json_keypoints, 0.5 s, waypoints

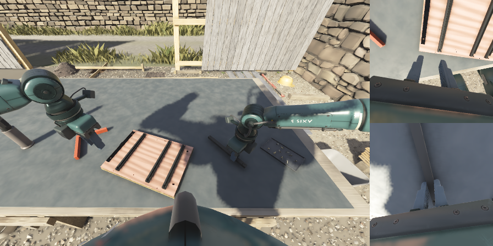R 428 -201 31, 0 1 -100, 62 -78 -1, 13. L 395 290 154, 5 -8 -100, -41 -91 5, 34. Base. Head 0 43. Camera 112 0 507, 73 0 -68, 0 -100 0
{"right": {"points": [428.0, -202.3, 150.6, 417.3, -188.2, 30.8, 438.1, -214.3, 30.5]}, "left": {"points": [389.5, 299.6, 273.0, 384.3, 265.4, 155.0, 406.3, 314.9, 152.1]}, "base": [0.0, 0.0, 0.000], "head": [0.002, 0.749]}

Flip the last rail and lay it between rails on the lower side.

{"right": {"points": [440.8, -199.3, 182.4, 437.5, -150.5, 72.4, 452.9, -163.2, 68.2]}, "left": {"points": [418.1, 279.1, 259.4, 422.3, 197.4, 167.5, 461.6, 232.3, 154.3]}, "head": [0.000, 0.749]}
